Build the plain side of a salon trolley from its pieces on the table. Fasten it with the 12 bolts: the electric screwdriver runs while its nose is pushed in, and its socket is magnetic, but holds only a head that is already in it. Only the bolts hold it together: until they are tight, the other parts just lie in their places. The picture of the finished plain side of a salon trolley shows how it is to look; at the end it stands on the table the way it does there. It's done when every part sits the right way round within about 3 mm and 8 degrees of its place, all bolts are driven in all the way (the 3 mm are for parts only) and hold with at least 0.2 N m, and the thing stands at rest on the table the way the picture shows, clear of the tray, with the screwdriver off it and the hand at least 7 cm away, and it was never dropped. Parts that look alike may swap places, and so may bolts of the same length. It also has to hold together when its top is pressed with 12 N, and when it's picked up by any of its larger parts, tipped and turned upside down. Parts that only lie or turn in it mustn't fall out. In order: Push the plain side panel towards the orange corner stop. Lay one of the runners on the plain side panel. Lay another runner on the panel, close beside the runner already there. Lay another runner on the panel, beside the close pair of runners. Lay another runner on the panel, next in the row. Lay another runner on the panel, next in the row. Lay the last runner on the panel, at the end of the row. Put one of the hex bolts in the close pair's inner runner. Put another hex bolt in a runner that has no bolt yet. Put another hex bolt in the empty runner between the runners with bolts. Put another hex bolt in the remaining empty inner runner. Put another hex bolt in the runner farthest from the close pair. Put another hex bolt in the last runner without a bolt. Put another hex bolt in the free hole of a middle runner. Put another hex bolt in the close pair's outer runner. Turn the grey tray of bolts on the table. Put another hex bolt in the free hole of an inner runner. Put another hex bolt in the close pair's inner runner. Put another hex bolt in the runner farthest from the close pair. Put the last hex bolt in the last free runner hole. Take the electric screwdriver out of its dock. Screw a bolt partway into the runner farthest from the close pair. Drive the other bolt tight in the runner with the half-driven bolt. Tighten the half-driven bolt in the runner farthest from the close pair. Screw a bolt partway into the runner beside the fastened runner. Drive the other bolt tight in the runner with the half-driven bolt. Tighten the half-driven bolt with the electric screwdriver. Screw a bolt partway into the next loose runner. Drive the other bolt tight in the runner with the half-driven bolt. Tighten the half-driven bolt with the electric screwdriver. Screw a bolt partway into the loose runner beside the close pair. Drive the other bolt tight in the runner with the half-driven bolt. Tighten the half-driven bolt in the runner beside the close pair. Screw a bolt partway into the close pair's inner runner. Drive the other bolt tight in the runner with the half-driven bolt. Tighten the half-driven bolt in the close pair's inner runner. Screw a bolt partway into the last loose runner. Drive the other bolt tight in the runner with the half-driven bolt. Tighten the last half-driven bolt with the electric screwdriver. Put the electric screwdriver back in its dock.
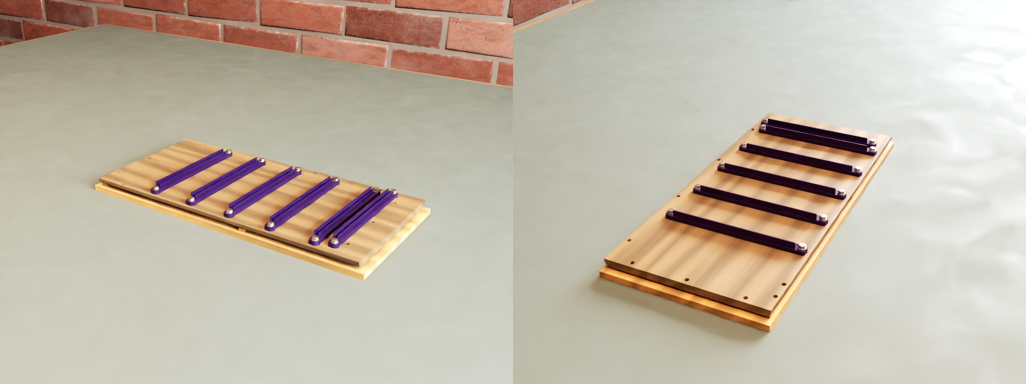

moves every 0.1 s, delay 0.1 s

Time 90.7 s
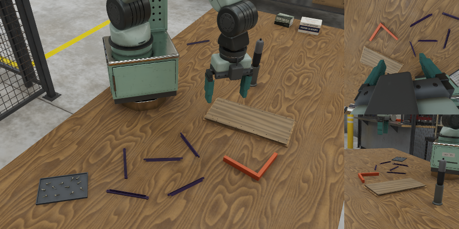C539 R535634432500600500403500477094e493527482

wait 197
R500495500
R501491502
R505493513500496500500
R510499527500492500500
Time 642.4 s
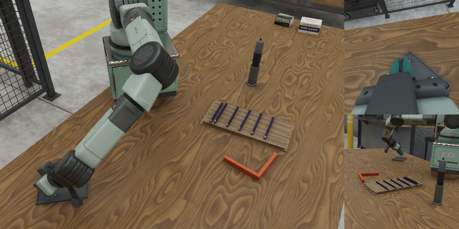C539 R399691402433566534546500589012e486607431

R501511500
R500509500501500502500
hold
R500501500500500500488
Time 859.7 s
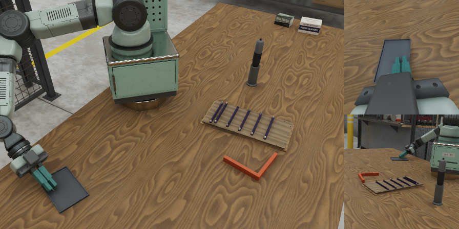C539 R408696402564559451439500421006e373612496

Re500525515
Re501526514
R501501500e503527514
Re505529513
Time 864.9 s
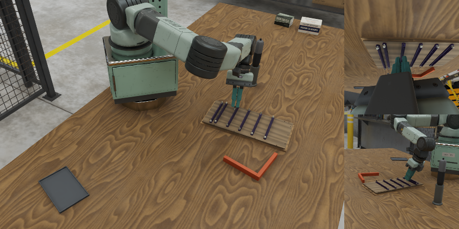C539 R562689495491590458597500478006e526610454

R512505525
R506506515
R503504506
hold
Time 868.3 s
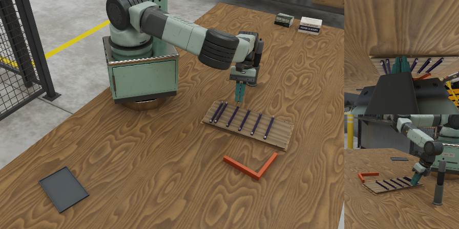C539 R565691502491591459597500478006e531611460

R499502495
R499503495
R499504496
hold
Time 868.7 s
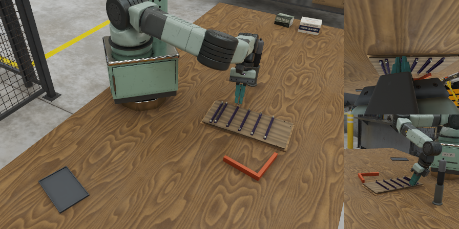C539 R565693500491591459597499478006e530611459

hold
R500500500
hold
Re510470510
hold
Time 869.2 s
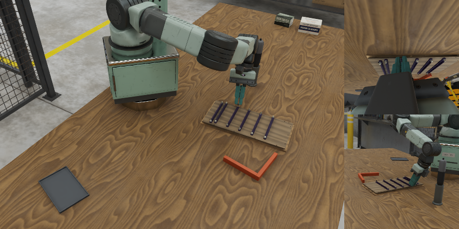C539 R565693500491591458598499478006e532606461

hold
hold
hold
hold
hold
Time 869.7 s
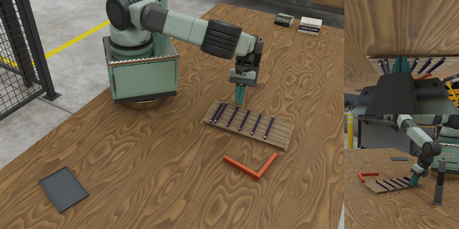C539 R565693500491591459597500478006e533603462

hold
hold
hold
hold
hold
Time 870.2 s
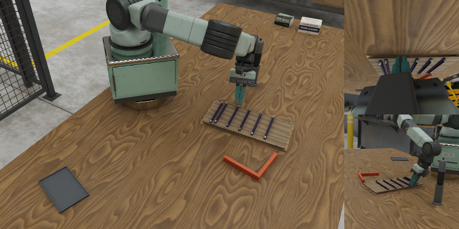C539 R565693500491591459597500478006e533603462

hold
hold
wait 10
R500501500
hold
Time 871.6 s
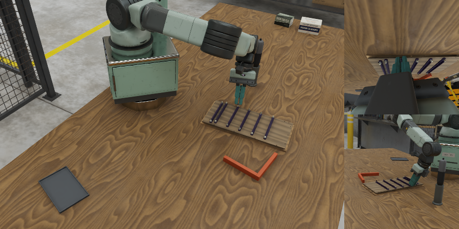C539 R565693500491591459597500478006e533603462

R500502500
R500503500
R499503500
R499502500
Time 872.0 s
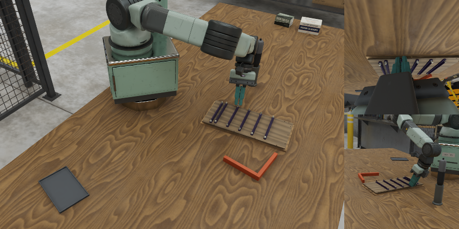C539 R565694500491591459597500478006e533604462

R499502500
R500502500
R500502500
R500502500
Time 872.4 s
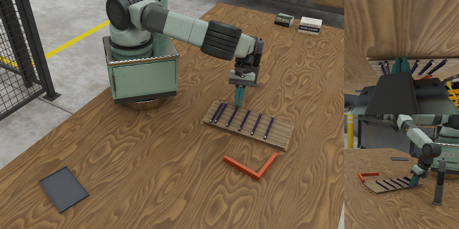C539 R564695500491591459597499478006e533604462

hold
hold
R500501500
hold
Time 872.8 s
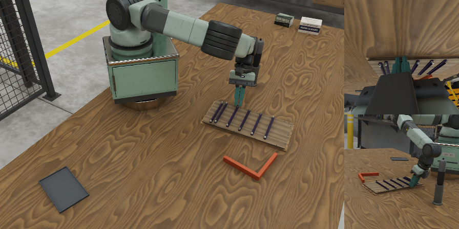C539 R564695500491590458597499478006e533604462

hold
hold
hold
hold
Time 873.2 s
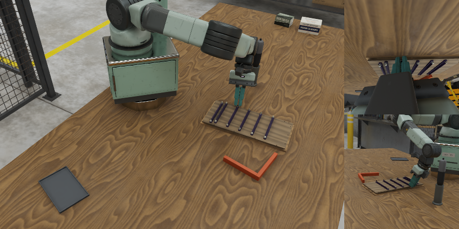C539 R564695500491591458597499478006e533604462

Re521431543
hold
R502498498
hold
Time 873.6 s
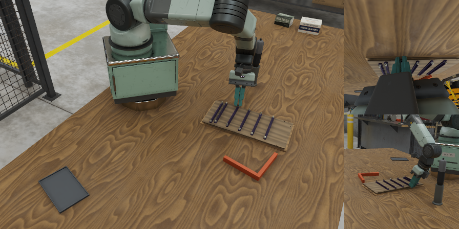C539 R564695500491591458598499478006e538588472

R500498500
hold
R500499500500500500514
R500500500500500500506
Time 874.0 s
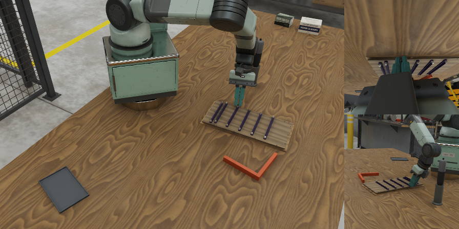C539 R564695500491591459597499478006e538587473

hold
hold
hold
hold
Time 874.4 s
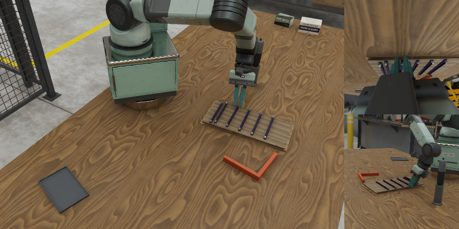C539 R564695500491591459597499478012e538587473

hold
hold
hold
Re507476525
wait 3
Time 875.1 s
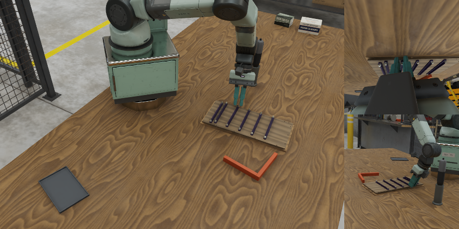C539 R564695500491591459597499478012e540580479

hold
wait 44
R500497500
R500492500
R501482501
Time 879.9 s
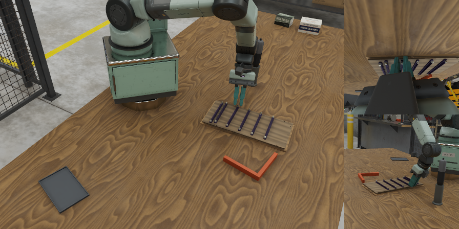C539 R564693500491591459597499478012e540579479

R501472502500500500540
R503463505501502499540
R505458509503503498540
R507455513504505498540
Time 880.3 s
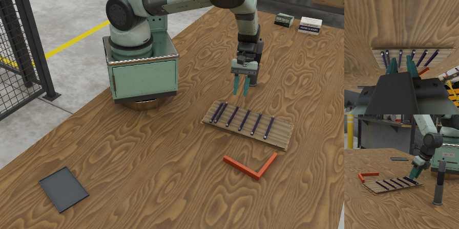C539 R565680502492591460597498476035e537571479

R509456517505506497533
R512457522506507496500
R514460525507507496500
R515463527507508497500
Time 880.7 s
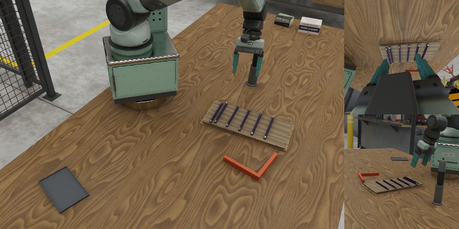C539 R570662510493595468594496467075e530558480

R516466529508509497500
R517468532508509496500
R518470534509509496500
R520472537510510496500
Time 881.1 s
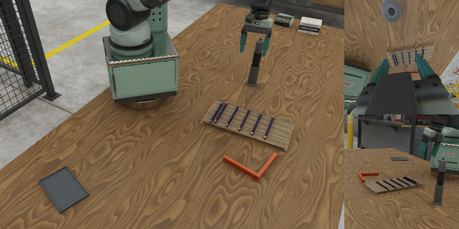C539 R577647523496598480589495455075e528552484

R521476539510511496500
R521483538510511497500
R518493533509510498500
R513502524507507498500
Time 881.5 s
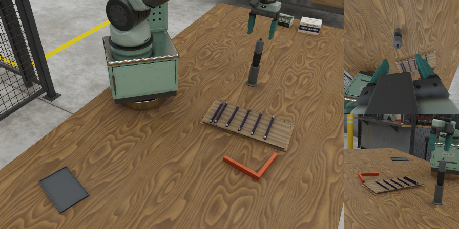C539 R586638539498600495580499440075e530551489

R507508513
R503508505
R501504501
hold
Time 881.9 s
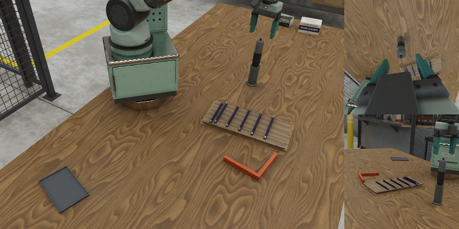C539 R589640545500600500578500437075e533554491

hold
hold
Re490474527
hold
hold
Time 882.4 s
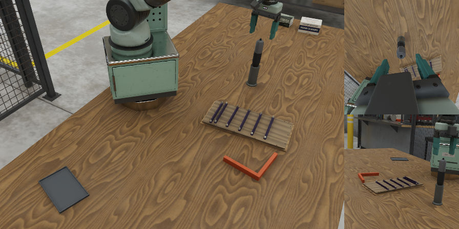C539 R588641544499600500578501437075e532550496

hold
hold
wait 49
R500501500500500500480
R500504501
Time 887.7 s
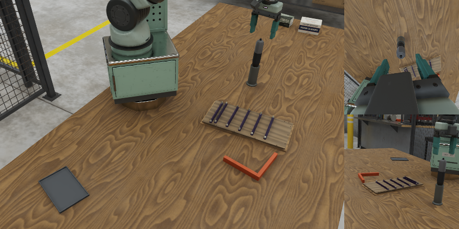C539 R589640544500600500578500437075e530548498

R499510501
R499518501
R500526501
R500533501
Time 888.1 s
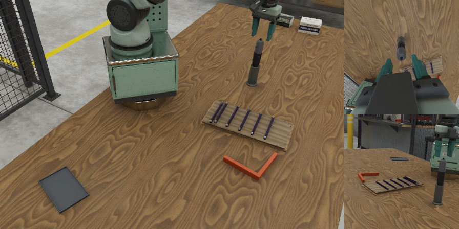C539 R588646545500600500578500437055e533551499

R500535501
R500533500
R500529500
R500520500
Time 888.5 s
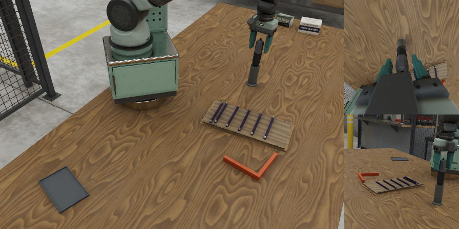C539 R588659545500600500578500437055e537556500

R499512500500500500460
R500505500500500500460
R500502500500500500460
R500500500500500500460
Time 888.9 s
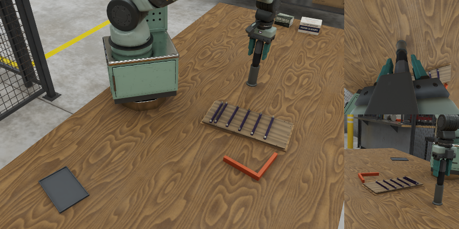C539 R588665545500600500578500437044e539559500

R500500500500500500469
hold
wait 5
Re496487519
hold
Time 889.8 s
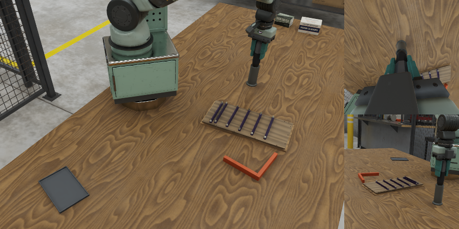C539 R588665545500600500578500437031e539559500

hold
hold
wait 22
R500499500
R500495500
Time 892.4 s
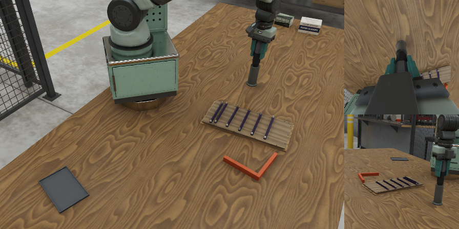C539 R588665545500600500578500437031e538556505

R500489500
R500478500
R500466500
R500456500
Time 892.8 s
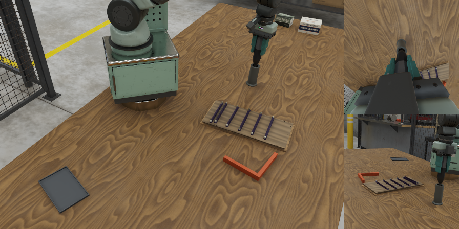C539 R588659545500600500578500437031e536554505

R500451499
R500455489
R500463477500498500500
R499477463500497500500
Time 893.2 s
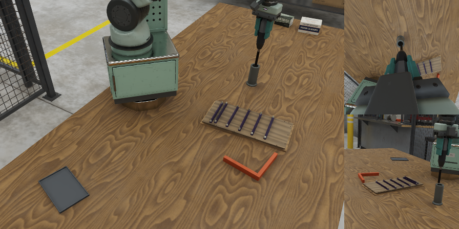C539 R588639542500600500578500437031e529544503

R498489454500497500500
R499497449500497500500
R499500447500497500500
R498502449500497500500
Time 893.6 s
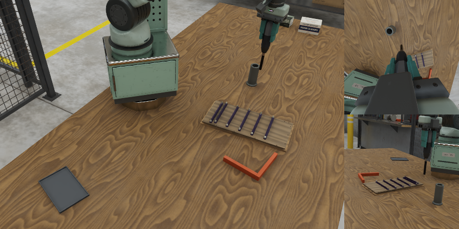C539 R587635522500600500581500441031e522540493

R498503448500497500500
R499504448499497500500
R499505448499497500500
R499506449500497500500
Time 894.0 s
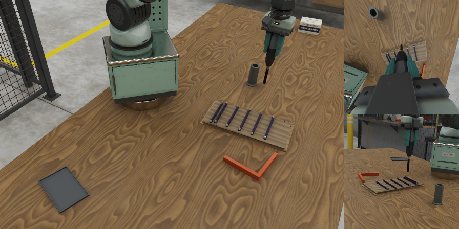C539 R587637497500600500584500446031e516542480

R498508448500497500500
R498508449500497500500
R498509450500497500500
R499510448500497500500
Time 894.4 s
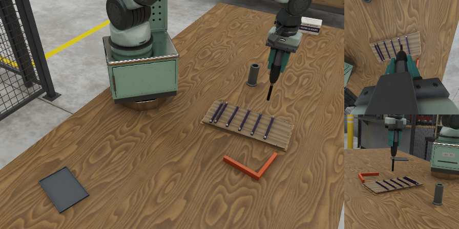C539 R585641475500600500586500450031e513546470

R499512451500497500500
R499513456
R499514461499498500500
R499513472
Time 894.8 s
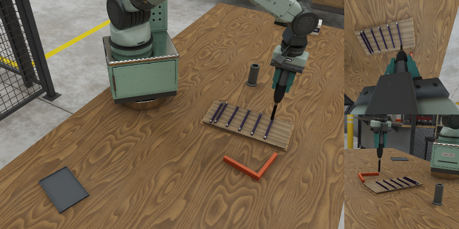C539 R585646458499600500588501452031e512552464

R499510486
R500506495
hold
hold
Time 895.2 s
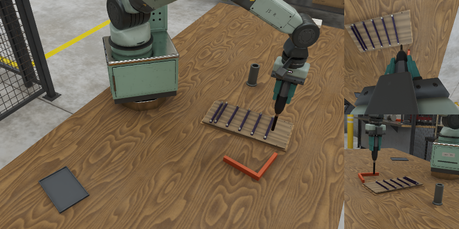C539 R585650452499600500588500453031e512556460

hold
Re505492511
hold
hold
hold
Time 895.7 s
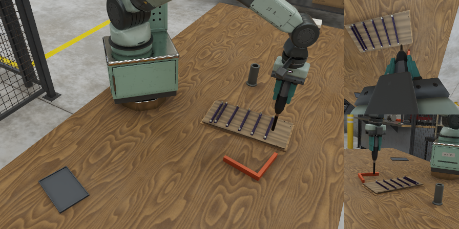C539 R585650452499600500588500453031e513554463

hold
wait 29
R499500500500500499500
R496505500501500498500
R492512499502500496500
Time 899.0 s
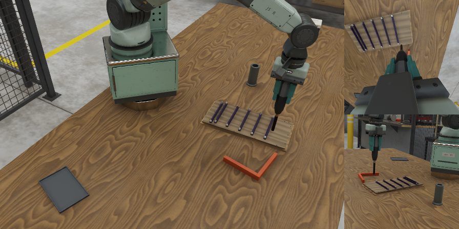C539 R584651452501600500588499453031e512554462

R492517499502500496500
R494517499501500497500
R497511499
hold
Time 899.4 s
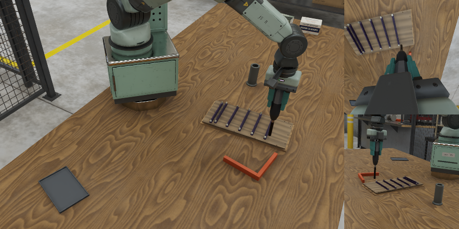C539 R581658451505600502588496453031e510555460

R500499500
hold
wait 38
R500500501500500501500
hold
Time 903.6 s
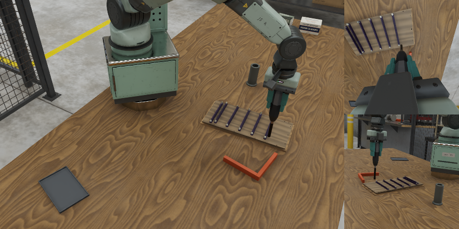C539 R581658451505600502588496453031e510555460

R499500501500500501500
R499500501500500502500
hold
hold
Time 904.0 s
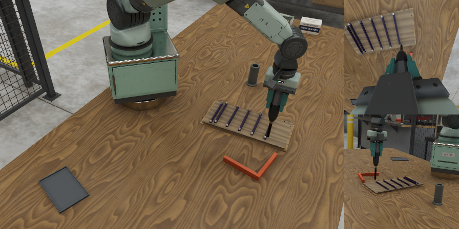C539 R581659452503600502588499453031e511556460

R500500501500500501500
hold
R500500501501500501500
R499500500501500501500
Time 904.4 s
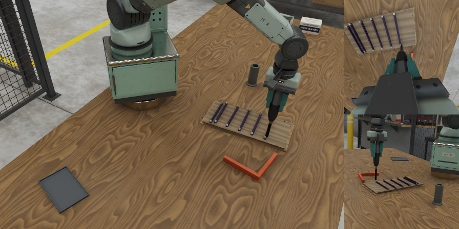C539 R581659452501600502588500453031e512556460

R499500501500500501500
R500500501500500501500
R500500501500500501500
R500500500500500501500
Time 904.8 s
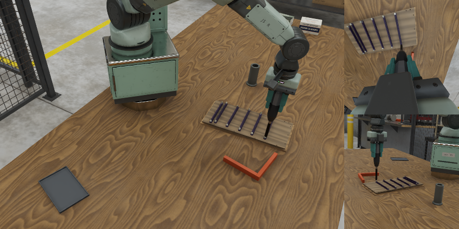C539 R581660453500600503588502453031e513557460

R500501500
R500501500
R500502501
R499501503498500500500
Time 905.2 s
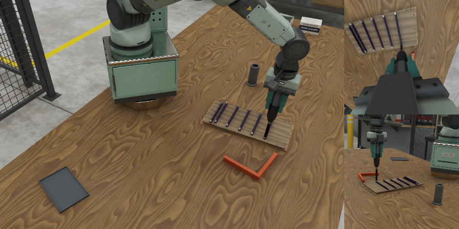C539 R581660453499600503588502453031e513557460

R499501504497500499500
hold
R500500501
hold
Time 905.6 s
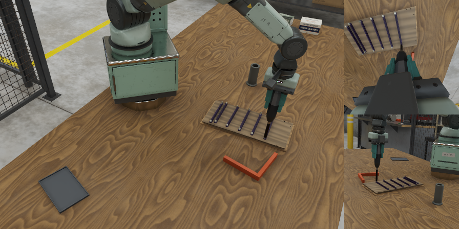C539 R581661454500600500588500453031e514556462

hold
Re506494511
hold
hold
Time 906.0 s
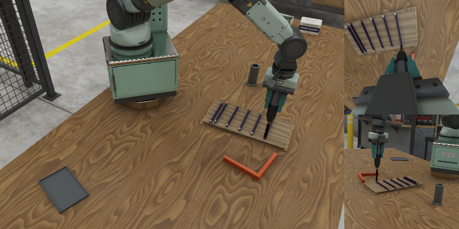C539 R581661454500600500588500453031e515555464

R500500500
R500501500
R500502500
R500504500
R500504500500500500500
hold
